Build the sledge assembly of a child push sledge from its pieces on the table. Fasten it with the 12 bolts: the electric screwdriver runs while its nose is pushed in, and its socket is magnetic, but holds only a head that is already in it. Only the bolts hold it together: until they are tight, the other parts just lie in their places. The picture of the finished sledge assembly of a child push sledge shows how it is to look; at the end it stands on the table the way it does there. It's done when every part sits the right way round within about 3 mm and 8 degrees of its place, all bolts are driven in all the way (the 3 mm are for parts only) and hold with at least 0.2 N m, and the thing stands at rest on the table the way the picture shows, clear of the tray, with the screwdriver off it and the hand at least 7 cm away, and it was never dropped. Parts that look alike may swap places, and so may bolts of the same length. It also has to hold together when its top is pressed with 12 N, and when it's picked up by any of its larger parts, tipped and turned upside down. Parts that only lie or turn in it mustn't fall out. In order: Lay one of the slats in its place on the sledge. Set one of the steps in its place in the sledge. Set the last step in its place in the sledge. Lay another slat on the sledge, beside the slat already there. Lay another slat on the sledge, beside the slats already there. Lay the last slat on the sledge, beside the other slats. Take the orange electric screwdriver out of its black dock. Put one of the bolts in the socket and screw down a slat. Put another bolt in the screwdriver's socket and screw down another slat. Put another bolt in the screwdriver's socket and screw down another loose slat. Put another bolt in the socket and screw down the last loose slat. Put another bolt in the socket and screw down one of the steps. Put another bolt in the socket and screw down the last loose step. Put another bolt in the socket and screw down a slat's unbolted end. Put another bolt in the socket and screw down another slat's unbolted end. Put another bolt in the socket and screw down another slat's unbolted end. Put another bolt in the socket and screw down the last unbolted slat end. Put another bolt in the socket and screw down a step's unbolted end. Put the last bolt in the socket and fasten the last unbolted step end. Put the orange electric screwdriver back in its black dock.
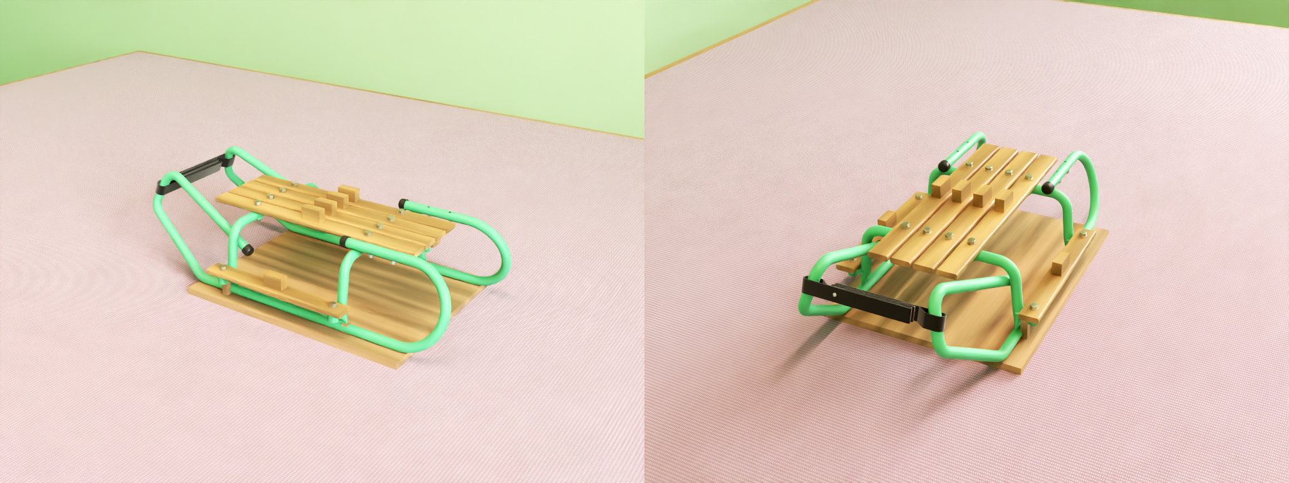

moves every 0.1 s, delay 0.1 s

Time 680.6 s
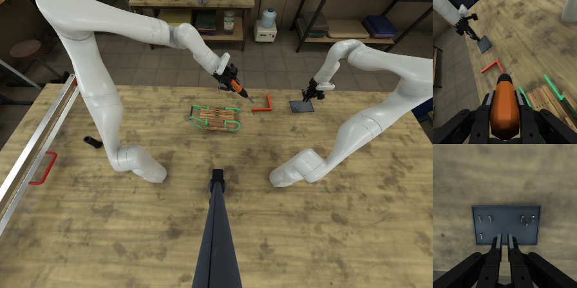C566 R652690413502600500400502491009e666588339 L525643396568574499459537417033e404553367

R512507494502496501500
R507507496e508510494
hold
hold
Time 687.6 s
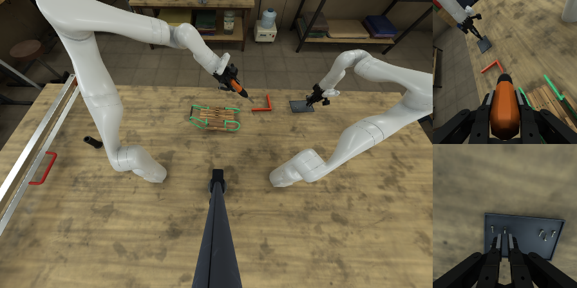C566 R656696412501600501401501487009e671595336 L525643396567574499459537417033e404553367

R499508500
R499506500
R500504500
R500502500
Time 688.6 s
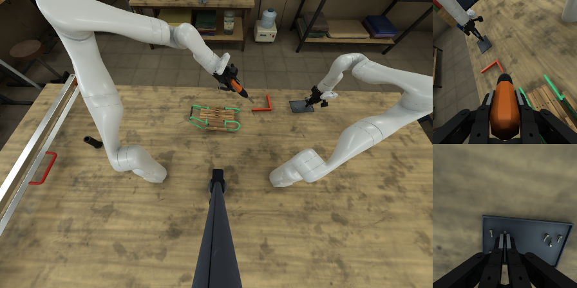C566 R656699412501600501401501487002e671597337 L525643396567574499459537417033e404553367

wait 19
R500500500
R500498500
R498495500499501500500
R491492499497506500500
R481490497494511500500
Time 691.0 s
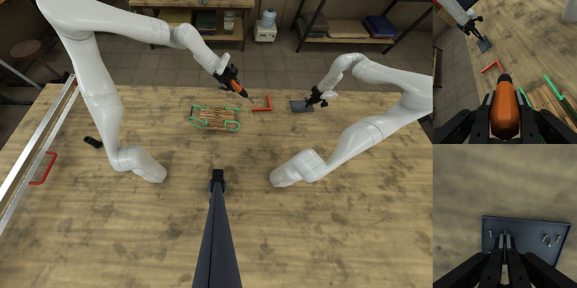C566 R654697411501600500400501490002e670595338 L525643396567574499459537417033e404553367

R469490495490517500500e476482526
R461489493487523500500
R454488492486526502500
R454489489485527503500
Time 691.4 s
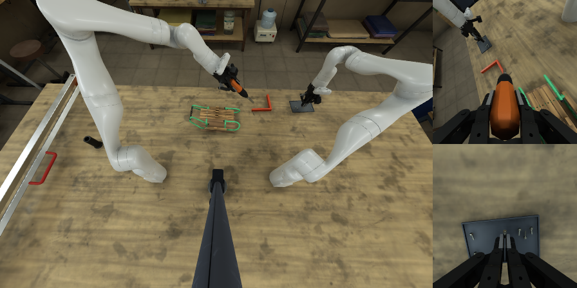C566 R639693408497599483402500521002e660590349 L525643396567574499459537417033e405553367

R452490490485528505500
R449491490485529507500
R448492490486529509500
R446491491487529511500
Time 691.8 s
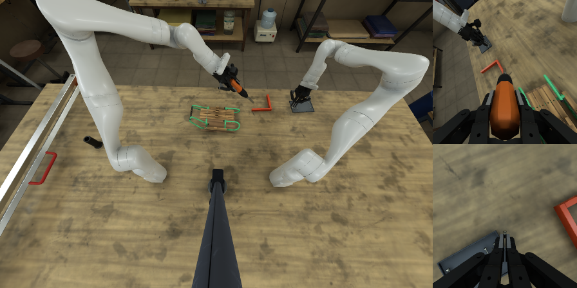C566 R618689403478592469419501558002e655590357 L525643396567574499459537417033e404553367

R445491491488530513500e509511497
R444492490488531514500
R446493489490531515500
R448492490493530515500
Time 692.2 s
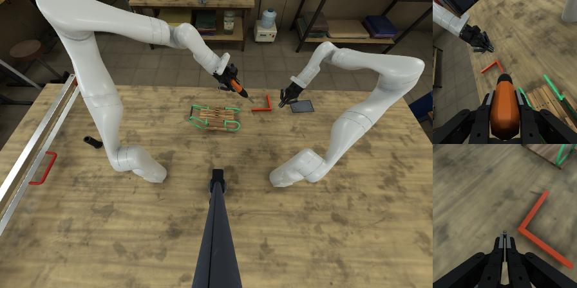C566 R597686399453582469446501584002e659593354 L525643396568574499459537417033e404553367

R453490492495528515500e528510469
R456489494497526515500e533522467
R460490494498524514500e534529465
R463489495500520512500
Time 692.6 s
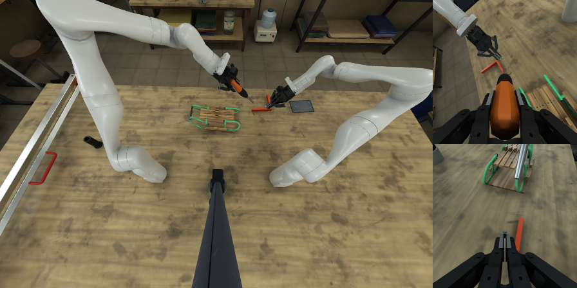C566 R574682396427567489486501599002e670600341 L525643396568574499459537417033e404553367

R466488495501516510500
R474488497501511506500
R483490499500506503500
R491492501501502502500
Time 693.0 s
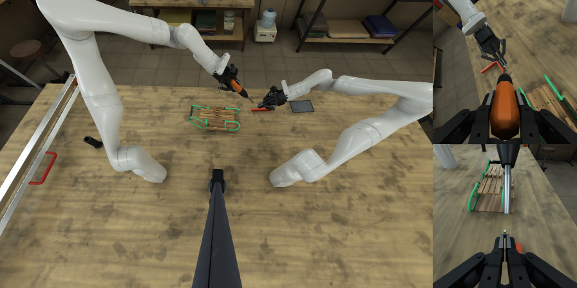C566 R563678394420561501502501600002e673600337 L525643396568574499459537417033e404553367

R495495501
hold
hold
hold
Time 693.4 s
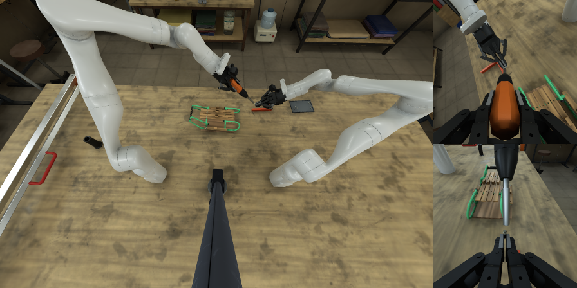C566 R561677395420559502503500600002e673600337 L525643396567574499459537417033e404553367

hold
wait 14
R498499500
R496498501500500501500
R495497501
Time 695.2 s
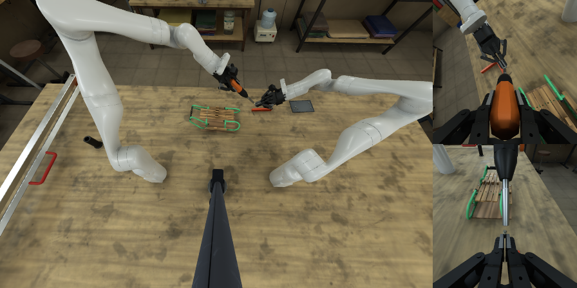C566 R560676395419559502503500600002e673600337 L525643396567574499459537417033e404553367

R496497501
R498496501
R498497500
hold
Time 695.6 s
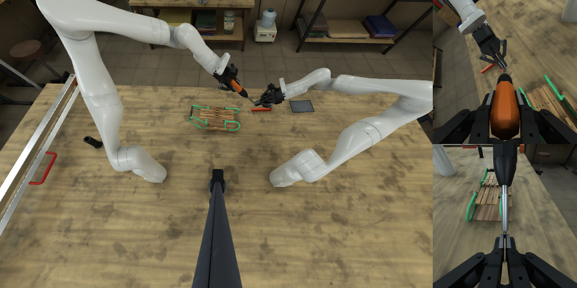C566 R559675395419559502503500600002e672600338 L525643396568574499459537417033e404553367

R498500500
R498500500500500499500
R498500500500500497500
R499499500500500493500
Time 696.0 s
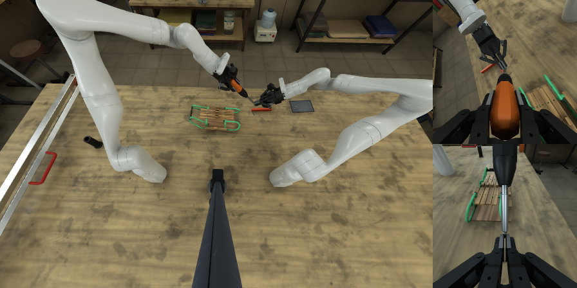C566 R559675395421561502503500600002e671598338 L525643396567574499459536417033e404553367

R499498499499500489500
R500496500499500485500
R501496500500500484500
R501496500500500485500
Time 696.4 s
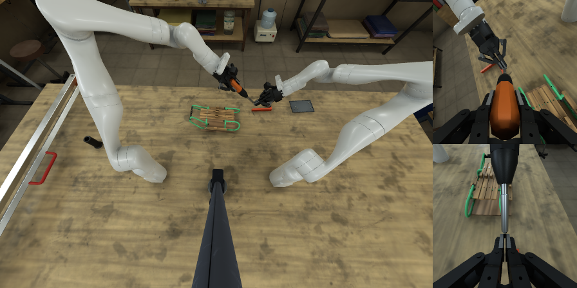C566 R559674395434575502503500600002e660579341 L525642396568574499459537417033e404553367

R501497499500500486500 L501500500500499499500
R500497500500500491500 L501500500495495500500
L501500501489489500500
L501500501486486500500
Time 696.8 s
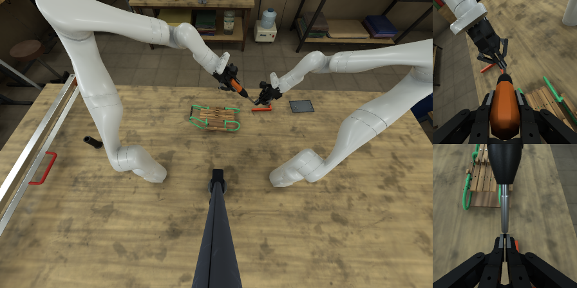C566 R560674395445583501503500600002e650568342 L525642396568574498465530411033e405553367

R500499501 L500499500487486500500
L501499500487486501500
L502499500486486501500
L501499500486486500500
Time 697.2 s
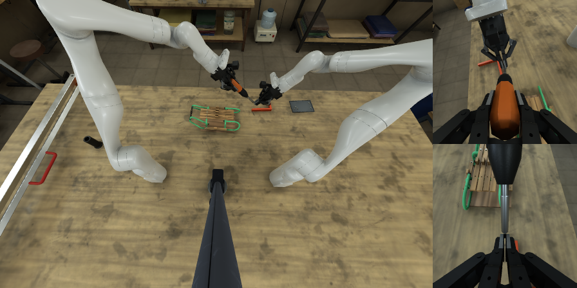C566 R560673395445583501503500600002e650568342 L525642396567574497487508401033e407551365

L500499500486486500500
L500499500487486500500
L499499500487487500500
L499500500486487500500
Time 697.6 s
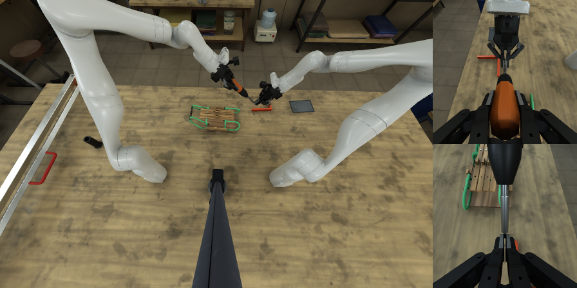C566 R560673395444583501503500600002e650568342 L526642396568573496507488401033e409549363

L499499500486486500500
L500499500486486501500
L500498501486487501500
R501500500 L500499501486487501500
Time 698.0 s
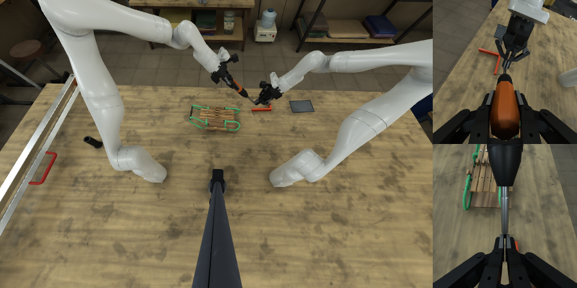C566 R560673395444583501503500600002e650568342 L526641397568573495527468409033e412548362

L499499500487487500500
L499499499492492500500
R500500500
hold
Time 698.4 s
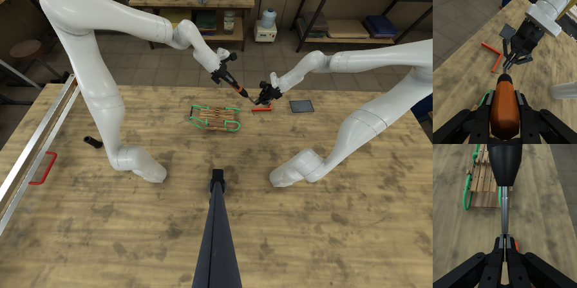C566 R560673395444583501503500600002e650568342 L526641397568573494536460416033e413547361

hold
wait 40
R500501500500500500504
R500501501
hold
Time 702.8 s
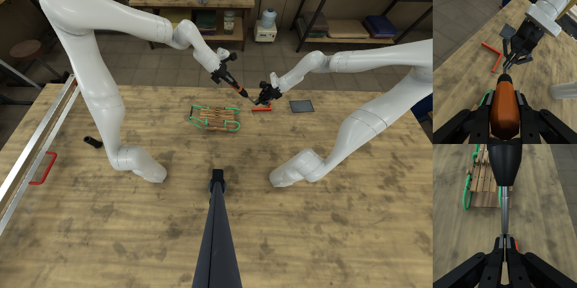C566 R560674395444583501503500600010e650568343 L526641396568573494535460416033e413547361

R500500500
hold
R501500499 L499498500
R501501499 L498497500
R503503500 L497495500500500500500
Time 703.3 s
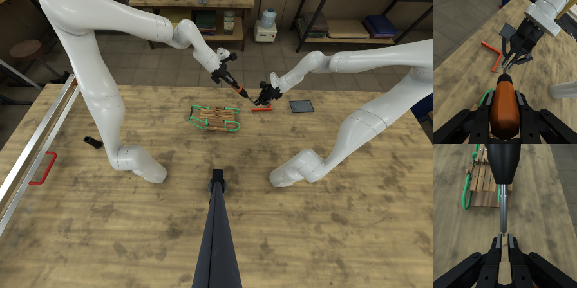C566 R560674395444583501503500600010e650568342 L526641396568573494536460416033e413547361

R504505500 L496494499500501502500
R504507499499500501500 L493491496500504506500
R499507497499499501496 L492489491499507511500
R491505495498499502500 L493487488501510515500
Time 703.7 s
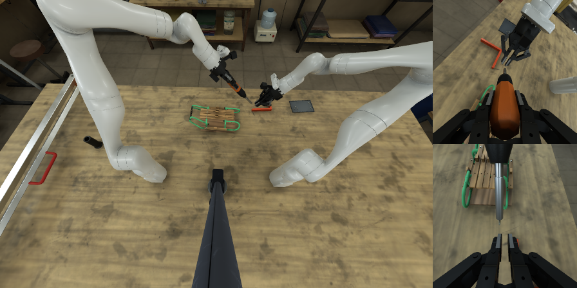C566 R561676395443582500503501600010e652571343 L523638395561579490534463414033e417544357

R482502494498498503500 L493488485502512518500
R473500492497498504500 L492488483504514520500
R463498491497497505500 L491487484505515521500
R454496489496496506500 L491487483507517522500
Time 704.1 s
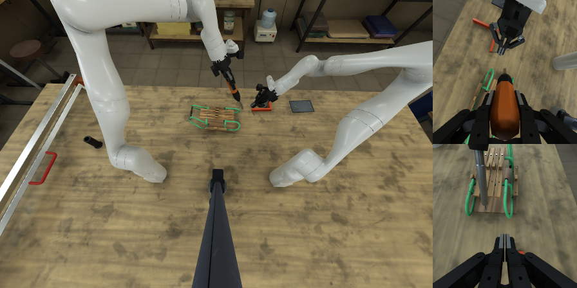C566 R548676391438578494498506600002e650574349 L519633387529594485524478405033e430542353

R451495489496496506500 L490487483510519522500
R452495489496496506500 L491490484511519520500
R458498490496497506500 L493495488510516516500
R467503492497498505500 L495501491508512512500
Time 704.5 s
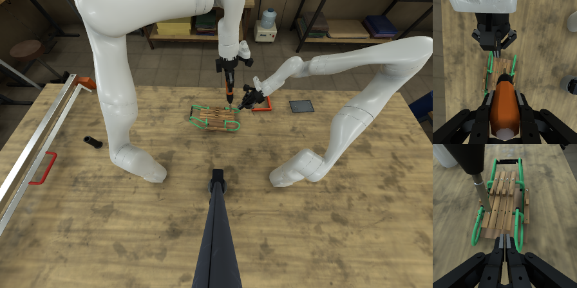C566 R530675387433573487493511599002e643579360 L515630382503600495505494400033e443542348

R478507494498498503500 L497506494505508507500
R487510497499499502500 L498507496503504503500
R494511500 L499506499
R498510500 L501502499
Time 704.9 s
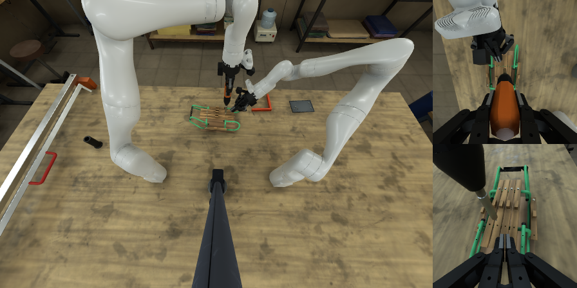C566 R524679386431571484491513599002e640584366 L514633380496600500498500400033e446542346

R500507501
R500505501 L499500500500500501500
R501504501
R501505500 L500499500
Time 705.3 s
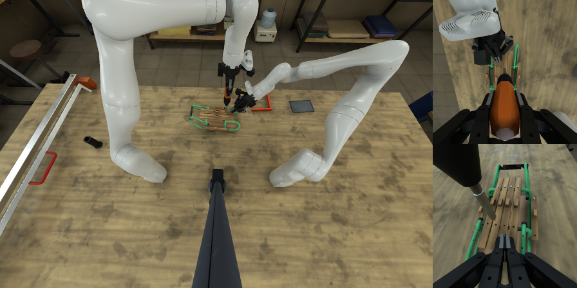C566 R524680386431570485491512599001e640585366 L514634380495600500497500400033e446542347

hold
hold
hold
hold
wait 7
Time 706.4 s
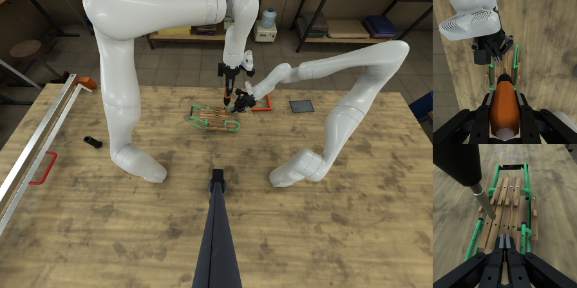C566 R524680386430570485491512599001e641586366 L514634380496600500498500400033e446542347

hold
hold
hold
hold
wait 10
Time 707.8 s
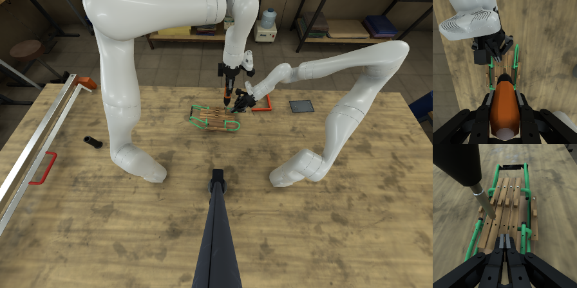C566 R524680386430570485491512599001e641586366 L514634380496600500498500400033e446542347

hold
L500499500
L500500500
L500503500
L501506499
L501507498
L501506498
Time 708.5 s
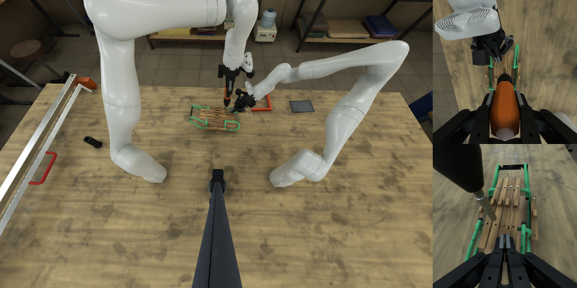C566 R524680386430570485491512599001e641586366 L514637379495600500498500400033e447542347

L501504500
L500502500
L500501500
hold
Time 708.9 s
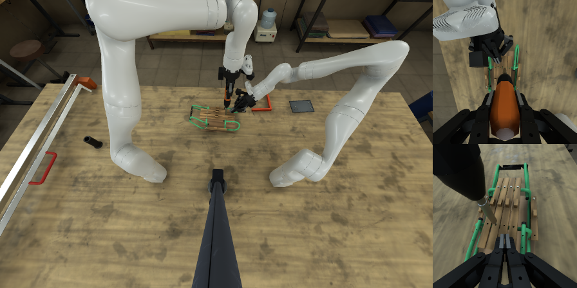C566 R524680386430570485491512599001e641586366 L514638379495600500498500400033e447543347

L500500500
hold
hold
L501499500
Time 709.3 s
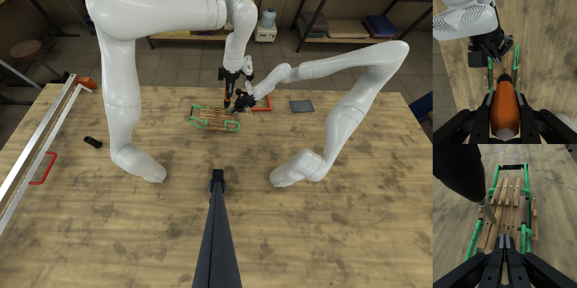C566 R524680386430570485491512599001e641586366 L514638379495600500498500400033e447543347

L501500500
hold
L500500500
L499500500
L500500500
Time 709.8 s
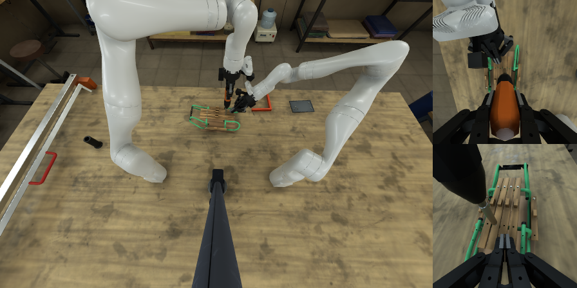C566 R524680386430570485491512599001e641586366 L514639379496600500497500400033e447543347

hold
hold
hold
L500499499
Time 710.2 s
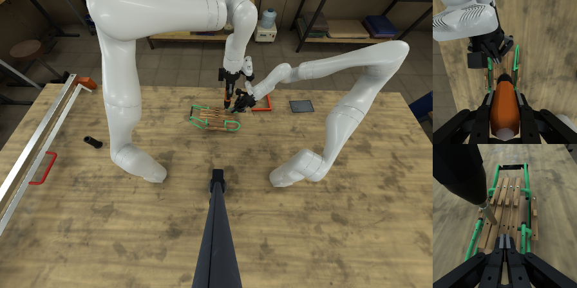C566 R524680386430570485491512599001e641586366 L514639379496600500498500400033e447543347

hold
L500499500
hold
hold
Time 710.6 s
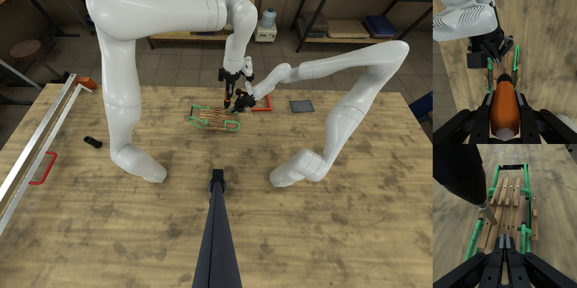C566 R524680386430570485491512599001e641586366 L514639379496600500498500400033e447543347

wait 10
L500499500
L500500500
L500502500
L499502500
L499502500
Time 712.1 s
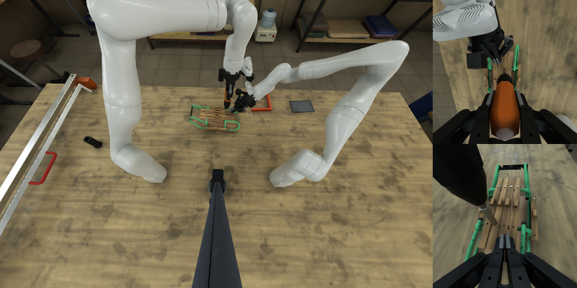C566 R524680386430570485491512599001e641586366 L514640379496600500497500400033e447543348

L499502500
L499503500
L499504500
L499505500
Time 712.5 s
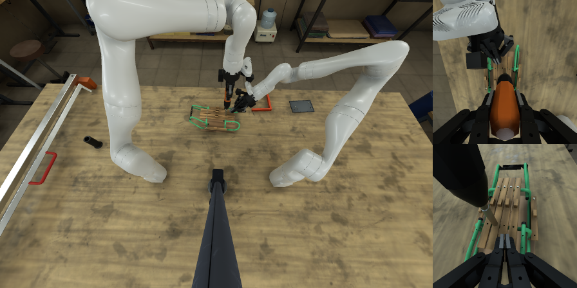C566 R524680386430570485491512599001e641586366 L514640379496600500497500400033e447543348

L500505500
hold
hold
hold
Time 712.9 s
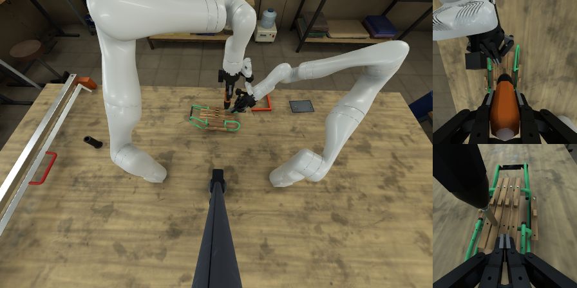C566 R524680386430570485491512599001e641586366 L514641379496600500498500400033e447543348

L499504499
L499504499
hold
hold
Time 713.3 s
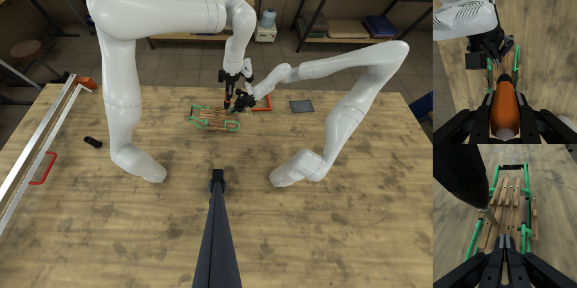C566 R524680386430570485491512599001e641586366 L514641379496600501498501400033e447543347

L500504500
hold
hold
L498505500
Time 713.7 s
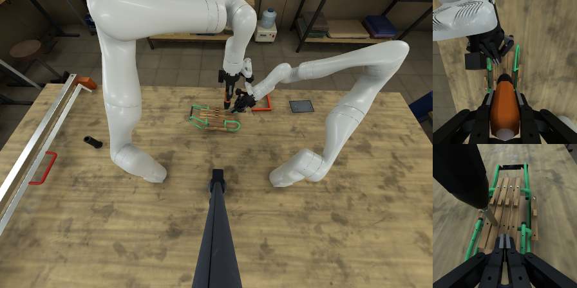C566 R524680386430570485491512599001e641586366 L515641379496600501498500400033e447543348

hold
L500504499
hold
L500505500
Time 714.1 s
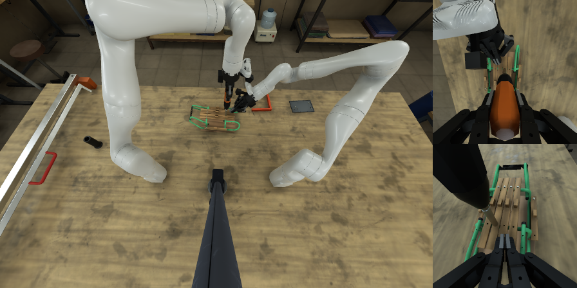C566 R524680386430570485491512599001e641586366 L514641379496600501498501400033e447543348

hold
hold
hold
hold
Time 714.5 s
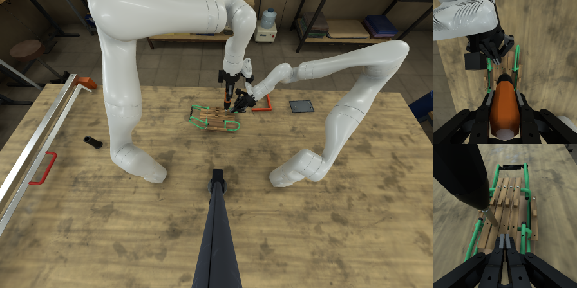C566 R524680386430570485491512599001e641586366 L514641379496600500498500400033e447543348

L500505500
L500505500
hold
L500504500
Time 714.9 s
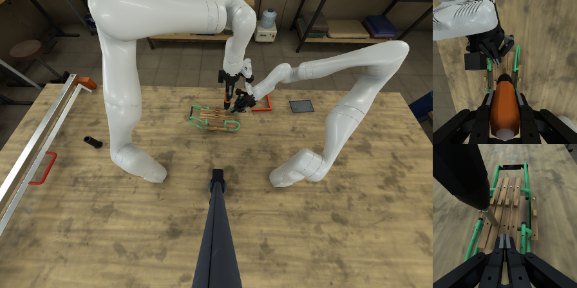C566 R524680386430570485491512599001e641586366 L514641379496600500498500400033e447543348

hold
hold
hold
hold
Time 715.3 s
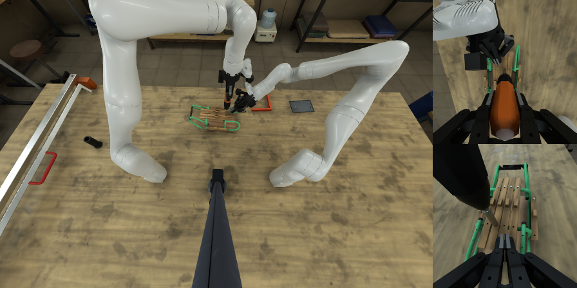C566 R524680386430570485491512599001e641586366 L514642379496600500498500400033e447543348

hold
L500505500
hold
hold
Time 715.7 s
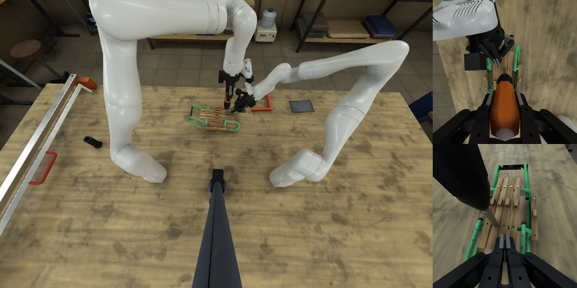C566 R524680386430570485491512599001e641586366 L515642379495600500498500400033e448543348

hold
L500504501
L500505500
hold
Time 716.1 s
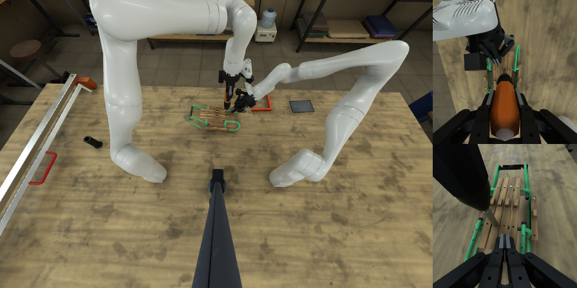C566 R524680386430570485491512599001e641586366 L515642380495600500498500400033e448544348

hold
hold
hold
L499504500
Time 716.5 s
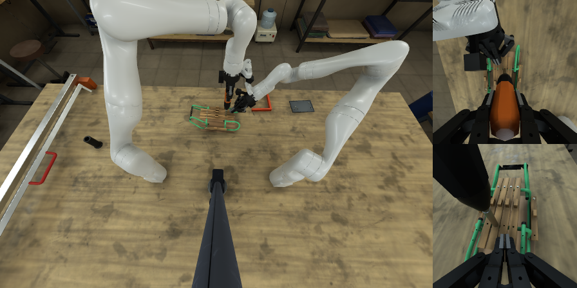C566 R524680386430570485491512599001e641586366 L515642379495600500498500400033e448543348

hold
hold
hold
hold
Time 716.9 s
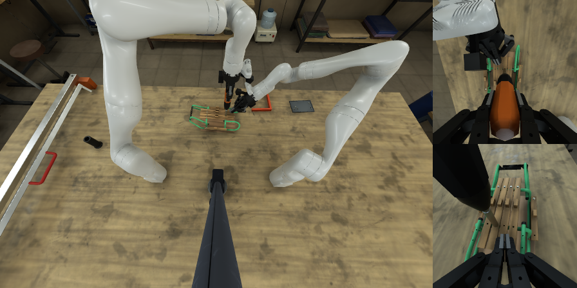C566 R524680386430570485491512599001e641586366 L514642380496600500498500400033e447543348

hold
hold
hold
hold
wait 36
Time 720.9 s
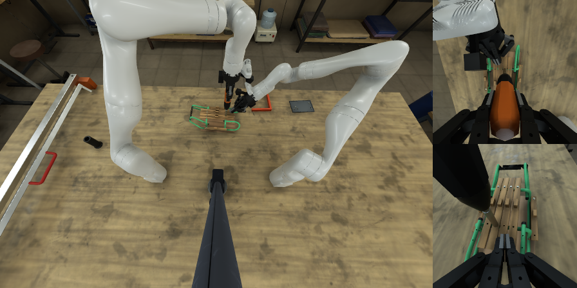C566 R524680386430570485491512599001e641586366 L514642380496600500498500400033e448543348

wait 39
L500503500
L500503499
L500502499
L500501499
L500499499
